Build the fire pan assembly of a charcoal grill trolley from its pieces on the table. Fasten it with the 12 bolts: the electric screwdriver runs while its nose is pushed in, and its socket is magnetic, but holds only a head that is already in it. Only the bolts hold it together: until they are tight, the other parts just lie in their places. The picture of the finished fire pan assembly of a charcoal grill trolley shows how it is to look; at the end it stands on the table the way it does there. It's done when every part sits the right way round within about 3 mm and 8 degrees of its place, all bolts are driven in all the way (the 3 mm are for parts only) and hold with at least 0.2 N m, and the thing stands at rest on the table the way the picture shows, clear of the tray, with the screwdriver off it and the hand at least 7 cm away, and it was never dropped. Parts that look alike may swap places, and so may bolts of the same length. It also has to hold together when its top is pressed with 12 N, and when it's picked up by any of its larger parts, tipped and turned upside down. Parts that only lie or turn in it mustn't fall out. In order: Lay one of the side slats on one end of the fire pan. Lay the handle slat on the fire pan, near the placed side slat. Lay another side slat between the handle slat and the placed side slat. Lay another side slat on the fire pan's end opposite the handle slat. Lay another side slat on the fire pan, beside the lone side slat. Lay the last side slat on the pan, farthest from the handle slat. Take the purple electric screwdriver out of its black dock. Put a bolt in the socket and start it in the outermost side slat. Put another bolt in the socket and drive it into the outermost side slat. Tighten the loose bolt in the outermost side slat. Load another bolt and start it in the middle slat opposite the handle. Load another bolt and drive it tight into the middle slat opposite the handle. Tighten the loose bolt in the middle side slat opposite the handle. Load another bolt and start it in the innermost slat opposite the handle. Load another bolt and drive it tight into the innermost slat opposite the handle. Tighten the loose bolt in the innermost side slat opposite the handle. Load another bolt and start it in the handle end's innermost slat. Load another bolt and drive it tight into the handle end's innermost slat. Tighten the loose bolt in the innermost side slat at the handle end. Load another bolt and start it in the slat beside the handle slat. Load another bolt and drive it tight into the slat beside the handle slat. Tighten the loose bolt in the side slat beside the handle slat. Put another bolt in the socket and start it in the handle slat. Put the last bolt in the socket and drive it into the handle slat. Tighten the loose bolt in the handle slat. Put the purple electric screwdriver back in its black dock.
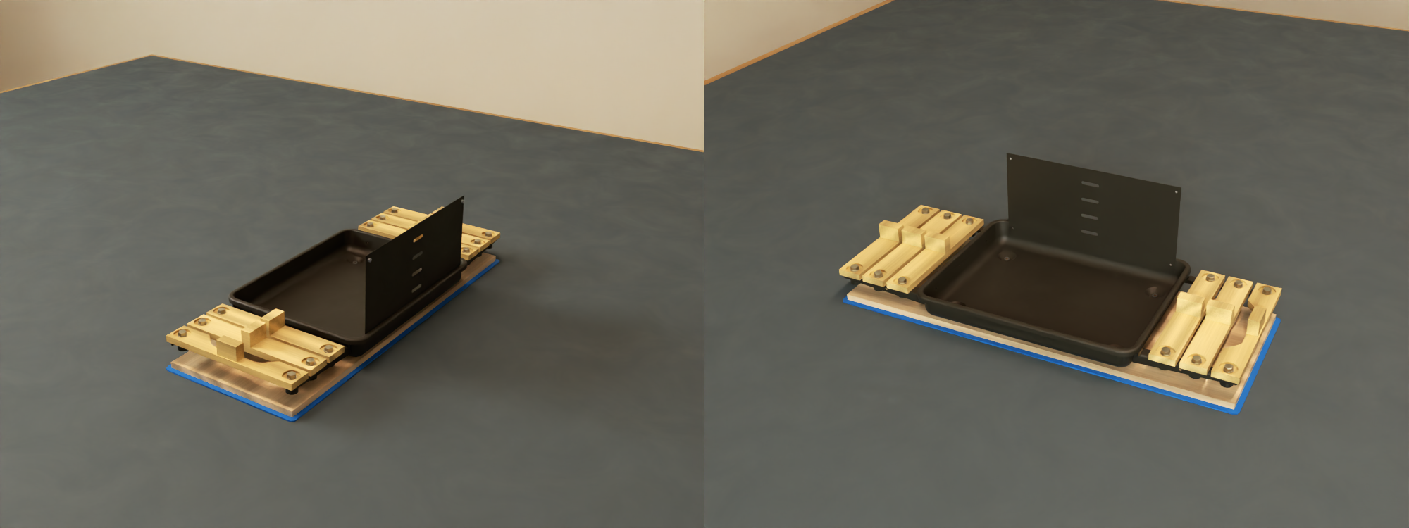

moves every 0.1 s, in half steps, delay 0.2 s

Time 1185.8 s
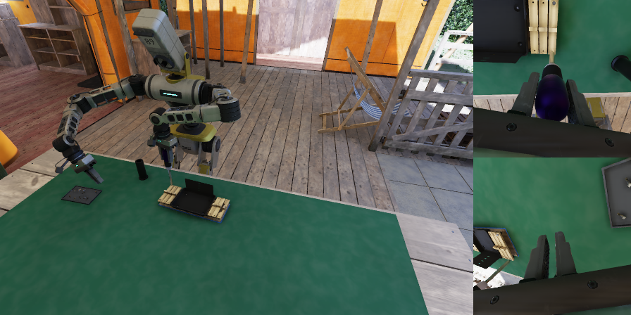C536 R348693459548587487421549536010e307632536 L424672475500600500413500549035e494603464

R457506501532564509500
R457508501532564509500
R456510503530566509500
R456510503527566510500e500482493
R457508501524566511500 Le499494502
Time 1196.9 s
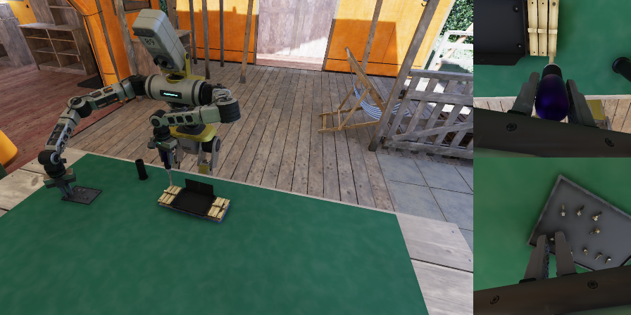C536 R305715460500600500588500548010e313632526 L423674474500600500413500549035e493604464

L500510500
hold
R500500500500500500497
R500500500500500500504
hold
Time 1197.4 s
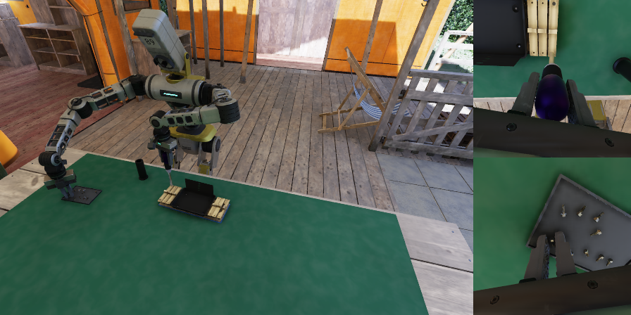C536 R305716460501600500588500548009e313633525 L423675474500600500413500549035e493605464

L502510501
hold
R501500503
R502500508 L500512500
R504500512
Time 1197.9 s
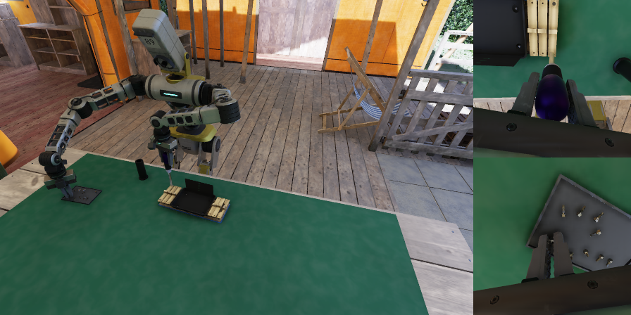C536 R305716460500600500588500548007e313633526 L423675474500600499413500549035e493605464

R502500511
R503500507
R502500501500500500515
R500500500500500500504
hold
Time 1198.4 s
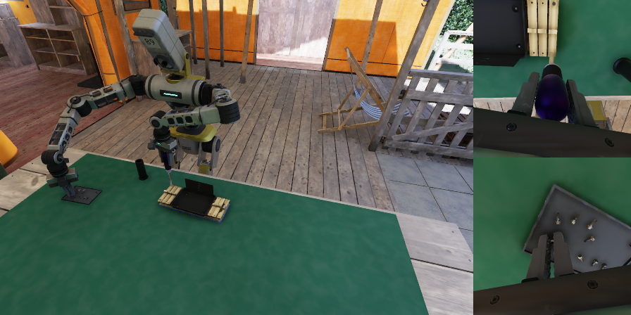C536 R306716462500600500588500548007e311632528 L423675474500600499413500549035e493605464

hold
hold
hold
hold
R502502494 L500510500
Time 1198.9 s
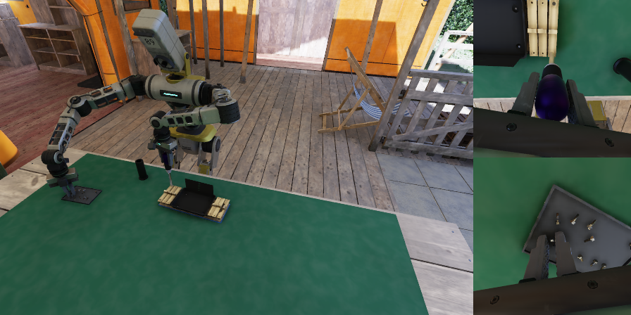C536 R306716462500600500588500548011e311632528 L423675474500600499413500549035e493605464

R504502490 L501510498
R507502488
R507502488
R505500492
hold
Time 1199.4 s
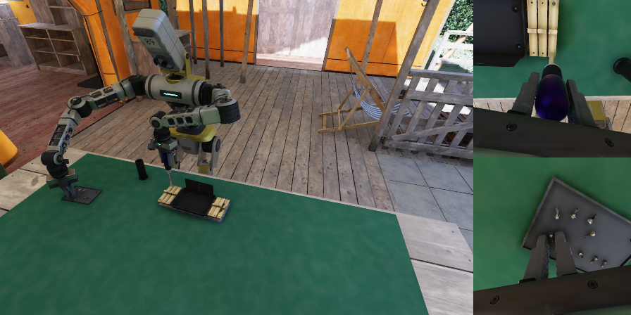C536 R307716460501600500588500548011e312632527 L423676474500600500413500549035e493605464

L502510501
hold
L500510500
hold
hold
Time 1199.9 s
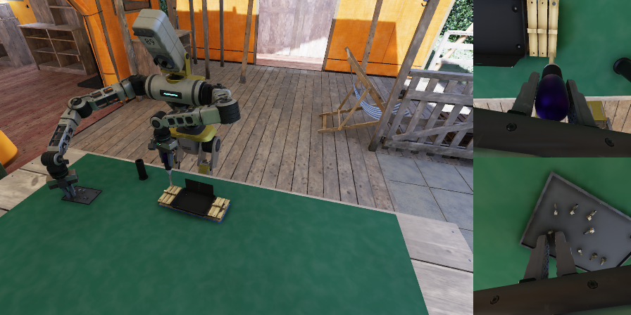C536 R308716460500600500588500548011e313632526 L423676474500600500413500549035e493605464

hold
hold
hold
hold
hold
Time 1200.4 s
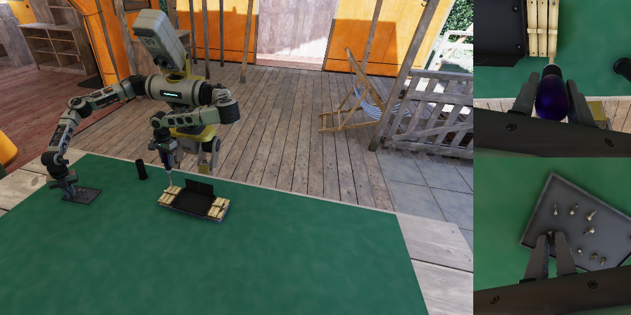C536 R308716460500600500588500548011e313632526 L423676474500600500413500549035e493605464

hold
hold
L501504498
L501498498
L501498498500496500500
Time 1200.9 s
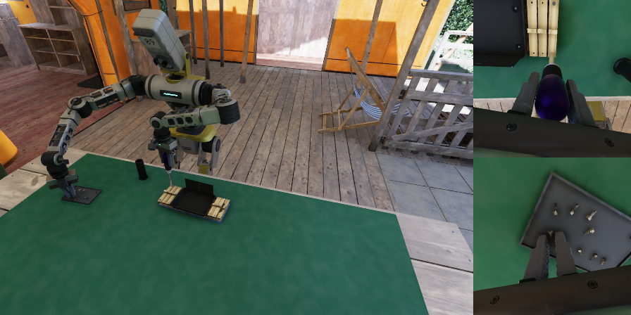C536 R307716460500600500588500548011e313632526 L423676474500600500413500549035e493605464

L500498500498490499500
L500496500498490499500
L500494500
L501490498
L501488498
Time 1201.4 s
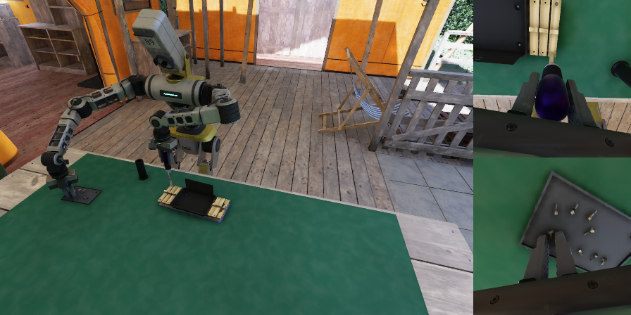C536 R307716460501600500588500548011e313632526 L423675474500600500411500545035e493605464

L500492500
R500502500 L499496502
hold
L500498500
hold
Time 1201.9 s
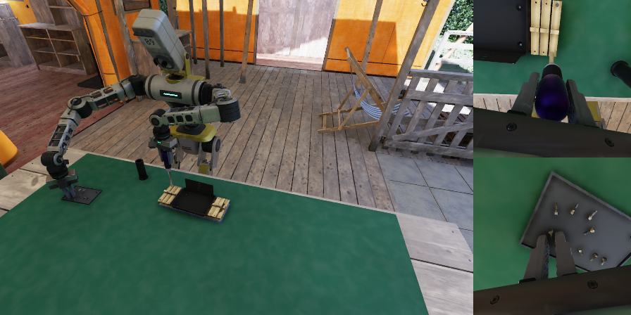C536 R307716460500600500588500548011e313632526 L423673474500600499411501545035e493604464

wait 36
L500488500
R503500499 L501476498
R503502499 L498466489
R502504501500500500496 L493464477
L484470454
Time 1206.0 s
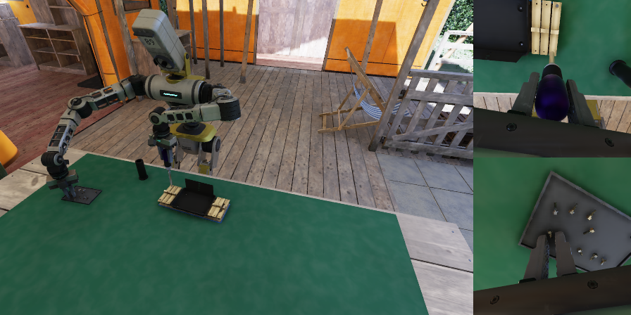C536 R308716460501600500588500548011e313632526 L424670474500600499411501545035e494603465

R500500500500500500495 L477478431
L475494420e477502495
L475508420
L481520441
L487530464
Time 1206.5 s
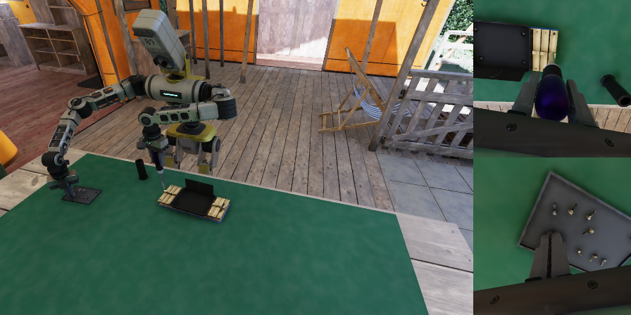C536 R308717460500600500588500548002e313633526 L419665460500600500411500545035e490601464

L495530482
L499524494
L500516500
L500508500
L500506500
